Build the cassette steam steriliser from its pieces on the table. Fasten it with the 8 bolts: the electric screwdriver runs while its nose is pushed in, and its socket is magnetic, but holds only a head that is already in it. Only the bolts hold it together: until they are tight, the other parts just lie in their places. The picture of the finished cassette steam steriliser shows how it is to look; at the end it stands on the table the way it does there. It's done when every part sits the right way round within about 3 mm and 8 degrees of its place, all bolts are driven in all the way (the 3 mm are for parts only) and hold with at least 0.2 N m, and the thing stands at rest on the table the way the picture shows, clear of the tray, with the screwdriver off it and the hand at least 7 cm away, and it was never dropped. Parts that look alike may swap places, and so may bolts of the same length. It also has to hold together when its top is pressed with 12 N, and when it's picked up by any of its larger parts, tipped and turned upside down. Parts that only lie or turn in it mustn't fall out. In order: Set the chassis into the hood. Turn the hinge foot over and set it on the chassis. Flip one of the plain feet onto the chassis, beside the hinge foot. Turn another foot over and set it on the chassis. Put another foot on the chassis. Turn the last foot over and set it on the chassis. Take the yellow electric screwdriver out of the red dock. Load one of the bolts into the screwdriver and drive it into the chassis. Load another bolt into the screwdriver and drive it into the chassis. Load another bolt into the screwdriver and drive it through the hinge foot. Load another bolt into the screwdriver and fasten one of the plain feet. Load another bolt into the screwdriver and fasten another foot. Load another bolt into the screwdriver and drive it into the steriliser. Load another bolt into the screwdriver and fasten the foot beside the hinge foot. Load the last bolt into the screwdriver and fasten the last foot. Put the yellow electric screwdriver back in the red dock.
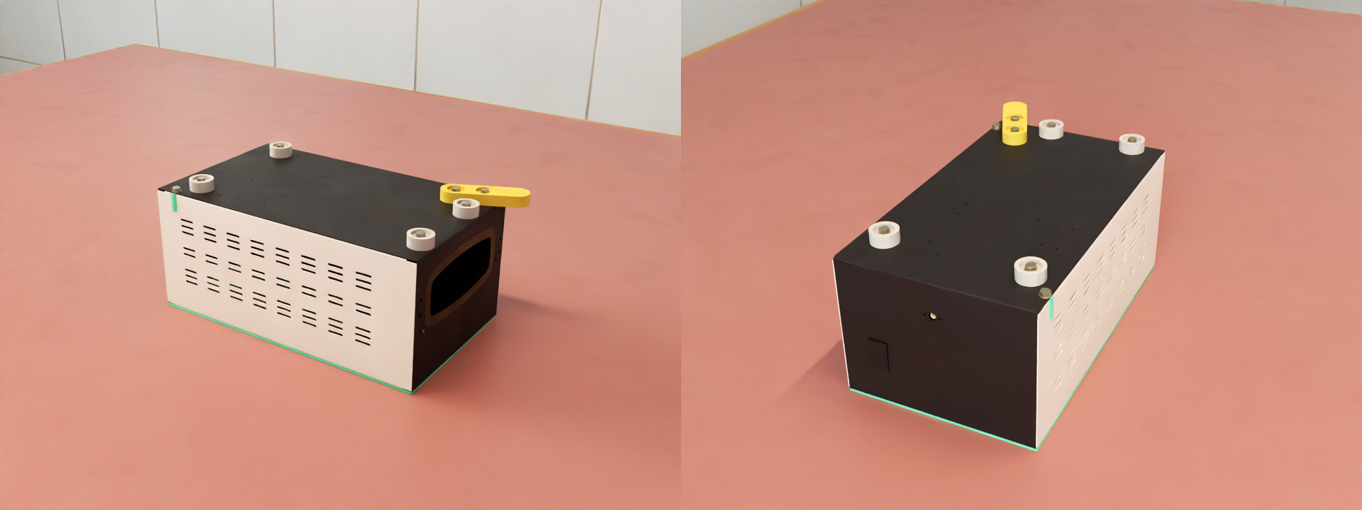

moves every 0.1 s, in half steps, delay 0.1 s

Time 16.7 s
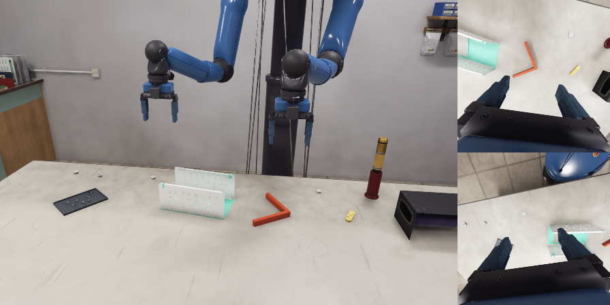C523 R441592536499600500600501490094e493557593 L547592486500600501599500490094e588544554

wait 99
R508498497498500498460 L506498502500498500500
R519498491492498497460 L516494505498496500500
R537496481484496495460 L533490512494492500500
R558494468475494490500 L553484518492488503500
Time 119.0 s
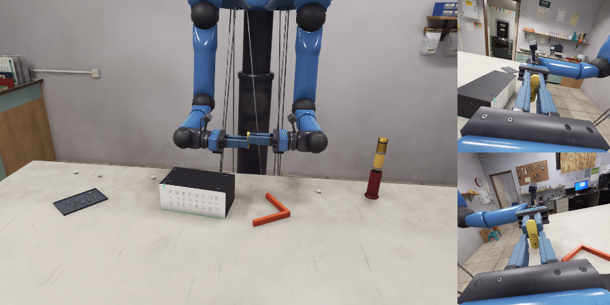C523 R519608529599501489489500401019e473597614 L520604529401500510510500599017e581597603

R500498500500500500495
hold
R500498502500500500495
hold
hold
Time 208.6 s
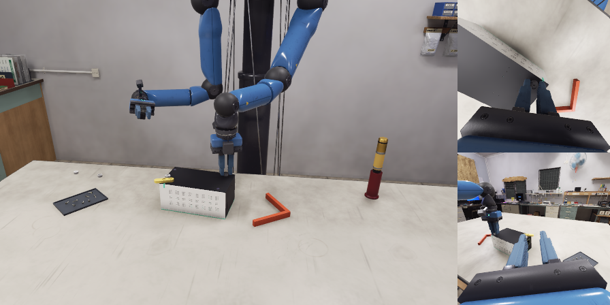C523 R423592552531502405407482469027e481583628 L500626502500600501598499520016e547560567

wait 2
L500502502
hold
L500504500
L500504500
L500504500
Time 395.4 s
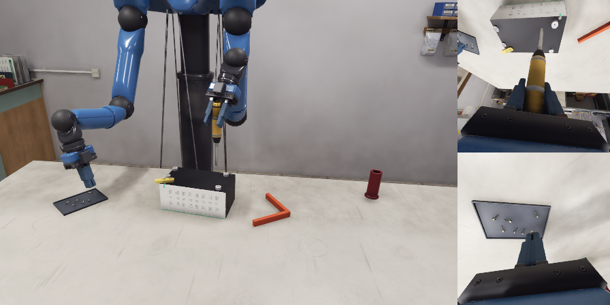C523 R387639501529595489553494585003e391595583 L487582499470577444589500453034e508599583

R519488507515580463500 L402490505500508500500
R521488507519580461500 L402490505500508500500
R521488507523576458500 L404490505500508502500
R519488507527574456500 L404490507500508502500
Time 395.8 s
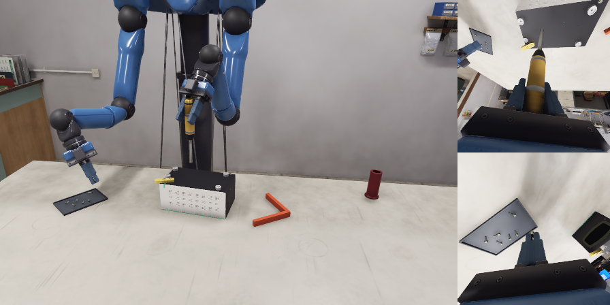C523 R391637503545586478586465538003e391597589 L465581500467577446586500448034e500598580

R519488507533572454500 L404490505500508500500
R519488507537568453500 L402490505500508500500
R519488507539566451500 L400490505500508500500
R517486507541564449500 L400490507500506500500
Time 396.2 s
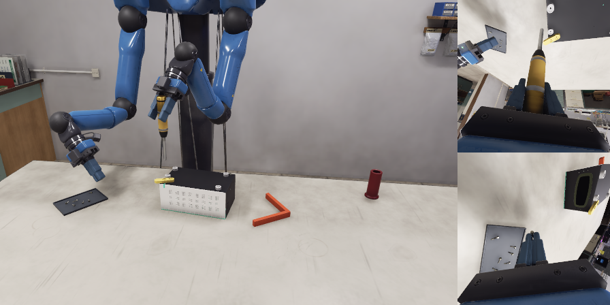C523 R395634504560574469572433479003e391599594 L443579500464577448583500444034e491595577

R517488509542560447500 L402490509500506500500
R519486507544556447500 L402490509500508500500
R519486507548552445500 L402492507500508502500
R516488505550550442500 L406492502500508502500
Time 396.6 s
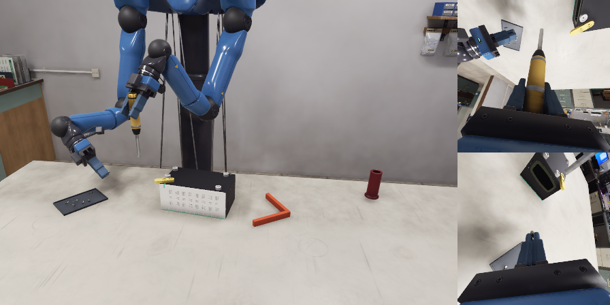C523 R399631506571558461521429432003e391600599 L421577502462578450580500439034e480591574

R514486505552546442500 L414496502500508500500
R515486507554542442500 L426502501500506500500
R515486507552538444500 L446510502
R514486505549532449500 L470516502500502500500
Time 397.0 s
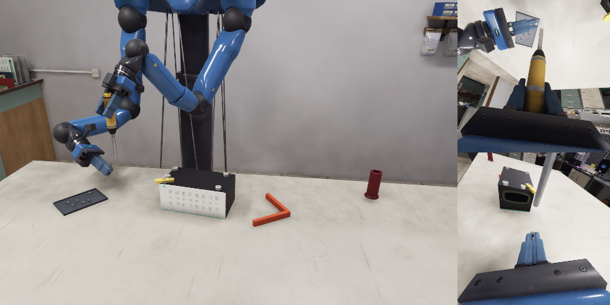C523 R402629507579541455468465412003e392601603 L403578502460578452577500436034e470586572

R510490503537524459500 L486516503
R506494504524516472500 L498514502
R504496502511508485500 L502508500
hold
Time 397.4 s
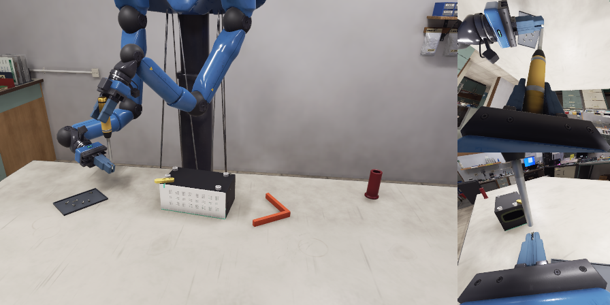C523 R404627508581530451448499414003e394601606 L400582502459578452576500435034e470586573

R500500502
hold
hold
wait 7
L502504502
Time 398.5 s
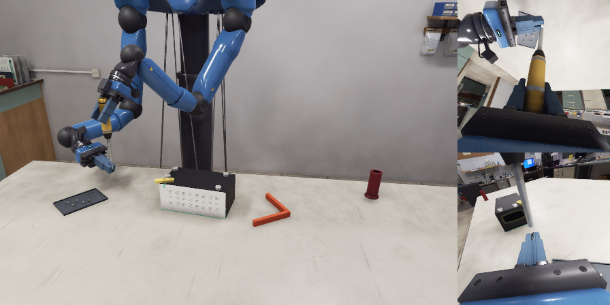C523 R404627508582530450448499415003e394601606 L400582502459578452576500435034e470586573

L502512500
L502514500
R500498500 L502512500
L500508502
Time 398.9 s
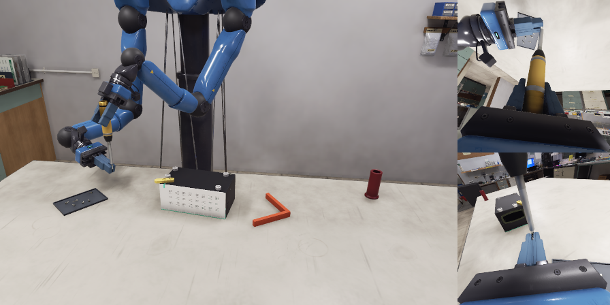C523 R404627508582530450448499415003e394601606 L400585502459578452576500435034e471587574

L500504502
L500506502
L500508502
R502496500495500492500
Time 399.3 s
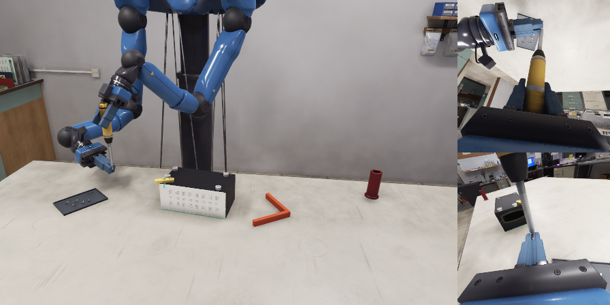C523 R404627508581530450448500415003e394601606 L400586502459578452576500435034e471587575

R502496498491500483500
R502494498487500479500 L500504500
R502494498487500481500
R502496500489500481500
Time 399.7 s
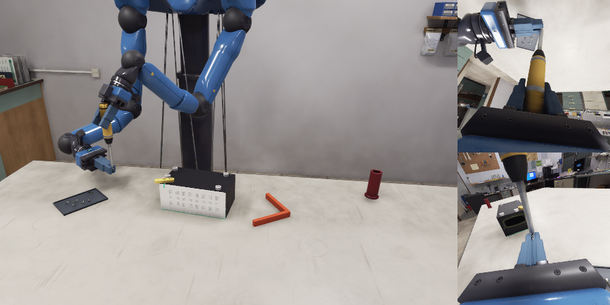C523 R404627507584517449448500415003e393601605 L400586502459578452576500435034e472588575

R502496500489500479500
R504496500487500479500 L502504500
R502496500487500481500
R502496500493500486500 L502508500
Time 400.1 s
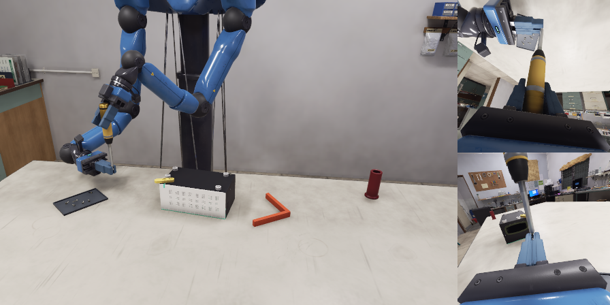C523 R405627507585500448448500415003e392601603 L400586502459578452576500435034e472588575

L502510500
L502510500
R500496502498500500500 L502508500
L502506502
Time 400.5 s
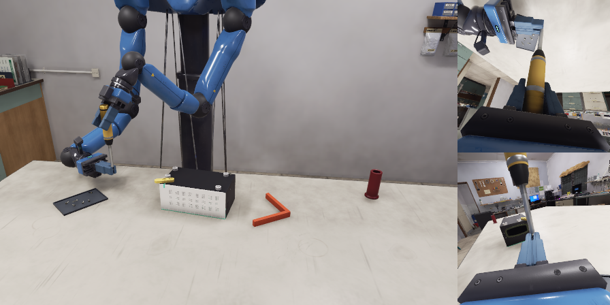C523 R405628507585496448448500415003e391600602 L400587502459578452576500435034e472588575

L502506504
R500496500502500502500 L500504504
R500494500502500506500 L496504502
R500494502505500508500
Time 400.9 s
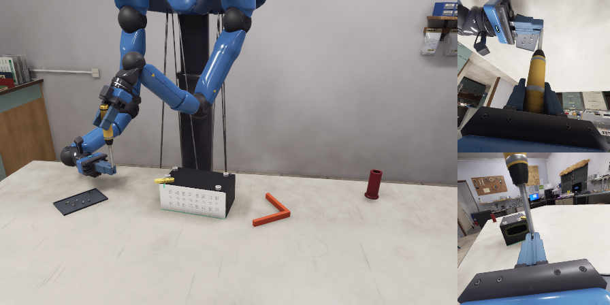C523 R405628507585498448448500415003e391601602 L400587502459578452576500435034e472588575

R500496502505500508500 L498504500
R500496500504500506500 L500506500
R500498500502500504500 L502506500
L504502502
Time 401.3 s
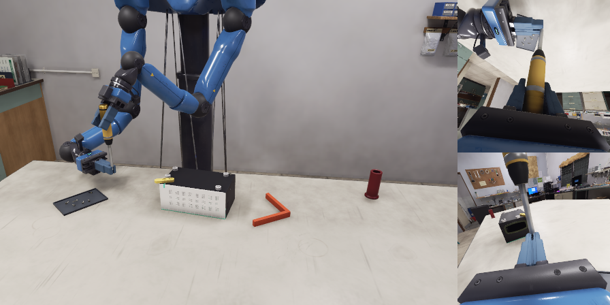C523 R404627507585505448448500415003e392601604 L400587502459578452576500435034e472588575

R502496502498498498500 L502498502
R502496502496498494500 L500498502
R500496502495500492500 L500498500
R500498500498500494500 L500498500
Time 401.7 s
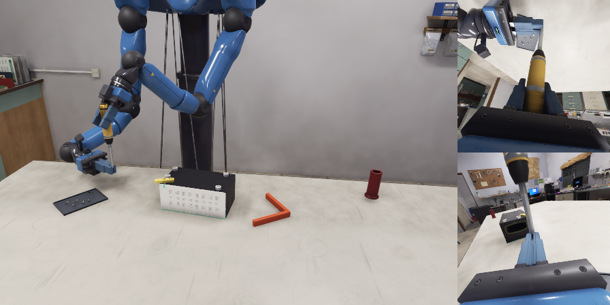C523 R405627507586503448448500414003e392601603 L400587502459578452576500435034e472588575

hold
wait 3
R500500502500500500505
hold
hold
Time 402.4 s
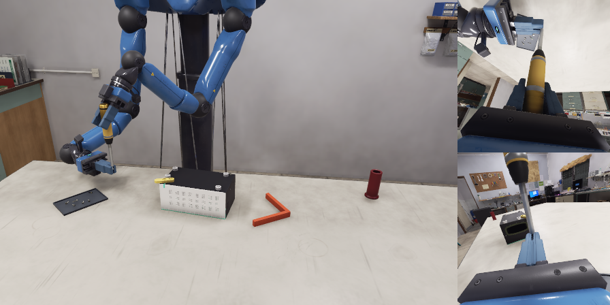C523 R405627507586501448448500414003e392601603 L400587502459578452576500435034e472588575

hold
hold
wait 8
L502496500
L502492500
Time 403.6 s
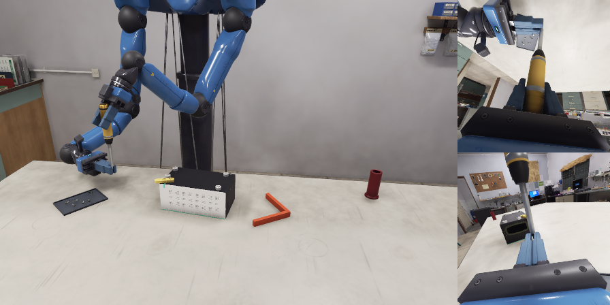C523 R405627507586501448448500414005e392601603 L400587502459578452576500435034e472588575

L500486500
L500480502
L500478502
L500478502
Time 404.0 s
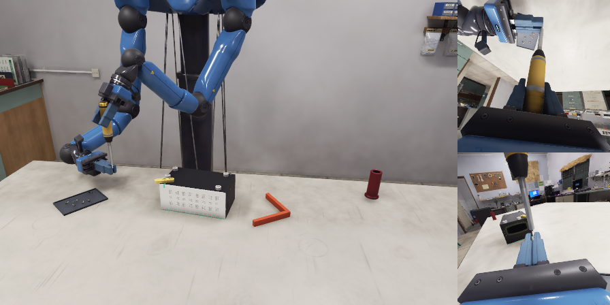C523 R405627507586501448448500414005e392601603 L400584502459578452576500435034e471587574

L500482500
L500490500
hold
hold
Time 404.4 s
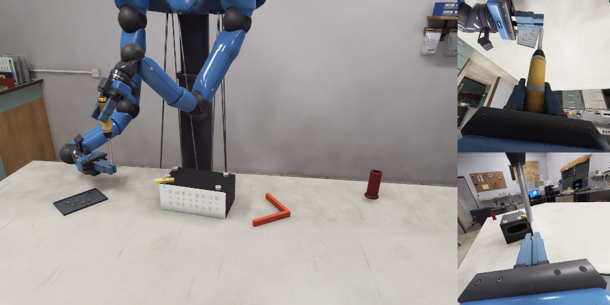C523 R405627507586501448448500414005e392601603 L400581502459578452576500435034e470586573

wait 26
L502494502
L502486500
R504496500496500502497 L508480497500502500500
R510490501489496511500 L523478490
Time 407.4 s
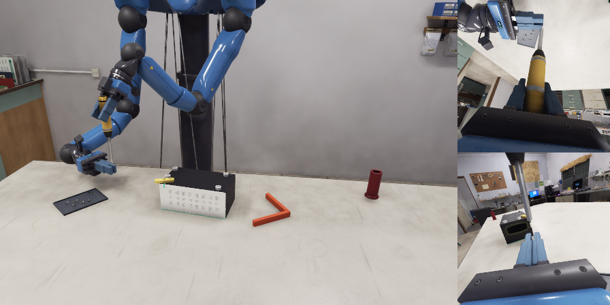C523 R405627507586501448448500414005e392601603 L400580502459578452576500435034e469585572

R520484503479492521500 L545484481500504500500
R530476500468488536509 L566496471500506500500
R540466499457486549500 L584504466500506500500
R548460499450482558500 L594508461500506500500
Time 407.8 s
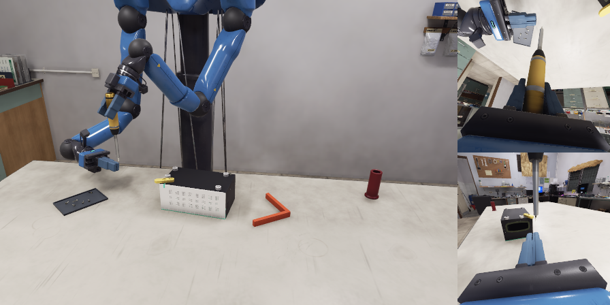C523 R409624507588508452455478413000e393601604 L409577498458578453574500433034e473586569

R550462499444480562500 L595510459500506500500
R552470498444480562497 L593510459500506500500
R556480496444480562500 L592512462500506500500
R562488494444478562500 L586514464500506500500
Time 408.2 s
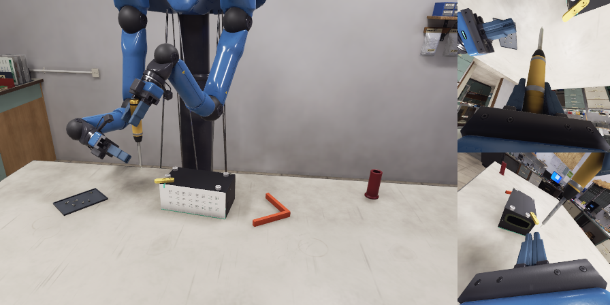C523 R420616506585531457489431429004e397602607 L430580489455578456570501429034e485589566

R564496494444478562500 L574516469500506500500
R564502492444480562500 L553520480
R562502492444480562500 L531520490
R564502494442480562500 L512514497
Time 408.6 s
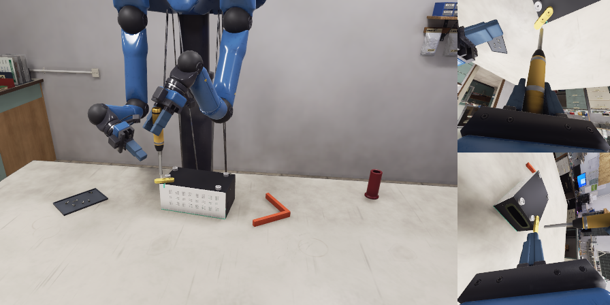C523 R434614504572551452538414466000e400602610 L446584482453577458567501426034e494590565

R564502496442480562500 L502506500
R564504494444480562500
R564508492444480562500
R564510492444482562500 L500498502500502500500
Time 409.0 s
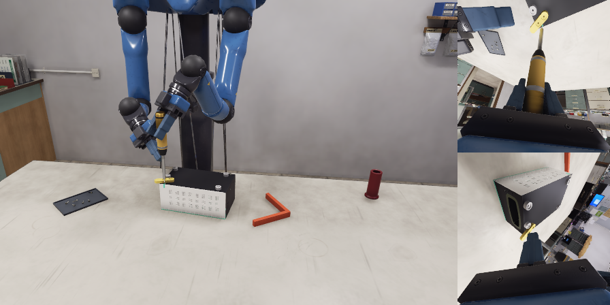C523 R449615503553557438578439510000e402603615 L448586481453577458568501426034e495591566

R559512490448482558500
R549516487457484547500
R539520485468488534500 L500498500
R527522486479494521500
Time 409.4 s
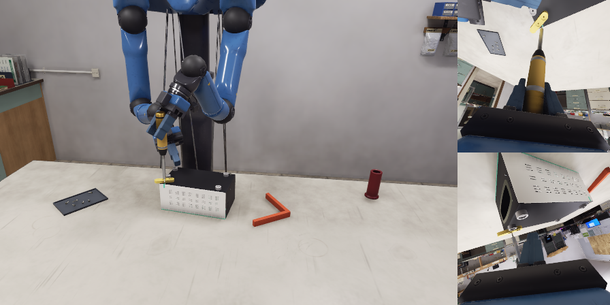C523 R462617501539550423592487538000e403603616 L448586481452577458567501426034e495591566

R515520487491498511500
R507514487
R503508492 L500498502
R500504498500500500500
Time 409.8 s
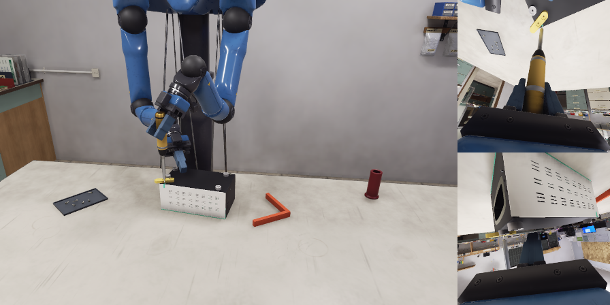C523 R466621497536546419591501541000e405602613 L448586481453577458567501426034e495591566

hold
hold
hold
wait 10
R500506500
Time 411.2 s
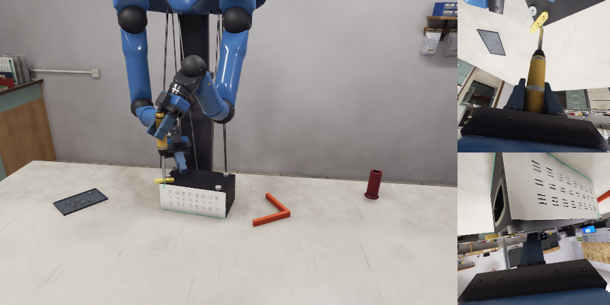C523 R466622497536546419591501541000e405602613 L448586481453577458567501426034e495591566

R500514500
R500516500
R500516502
R500516502
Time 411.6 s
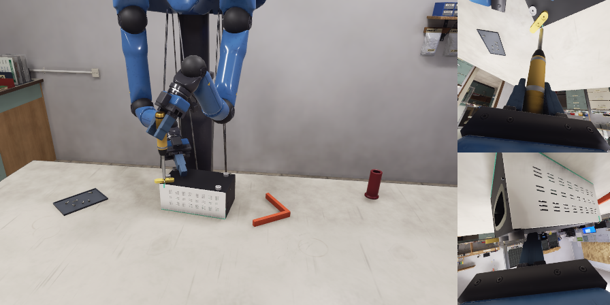C523 R467624497537546419591501541000e405602613 L448586481453577458567501426034e495591566

hold
hold
hold
hold
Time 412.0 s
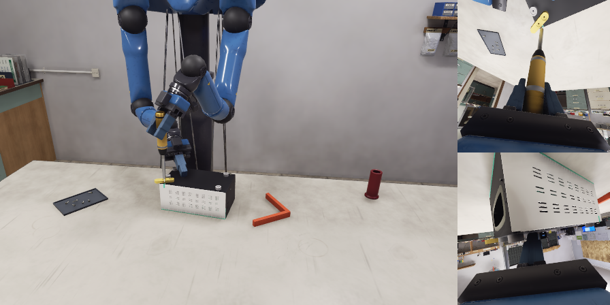C523 R467624497537544418591501541000e405602613 L448586482453577458567501426034e495591566

R498514502
hold
hold
hold
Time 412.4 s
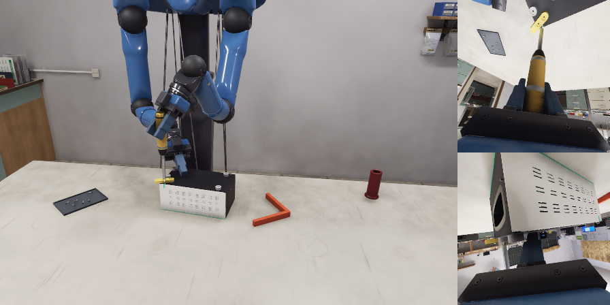C523 R467624497537544418591501541000e405602613 L448586482453577458567501426034e495591566

hold
hold
hold
hold
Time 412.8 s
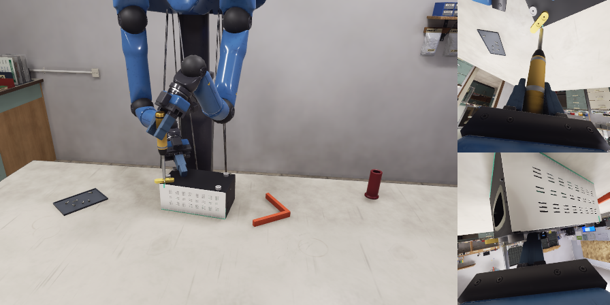C523 R467624497537544418591501541000e405602613 L448586482453577458567501426034e495591566

hold
hold
hold
hold
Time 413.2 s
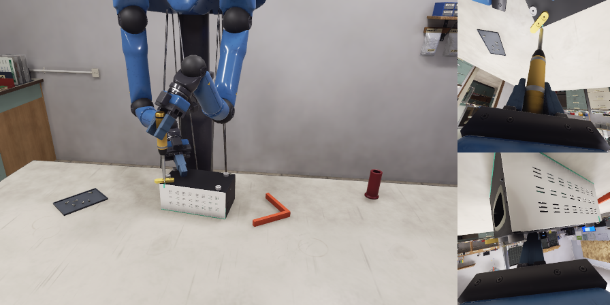C523 R467624497537544418591501541000e405602613 L448586482453577458567501426034e495591566

hold
hold
hold
hold
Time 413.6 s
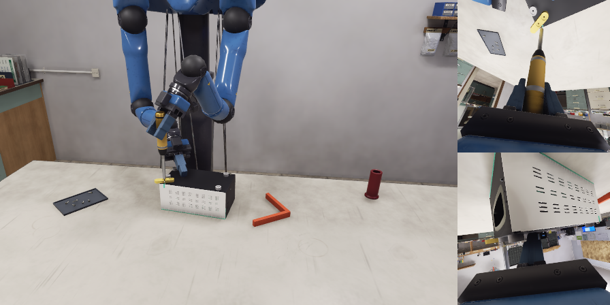C523 R467624497537544418591501541000e405602613 L448586482453577458567501426034e495591566

hold
hold
hold
hold
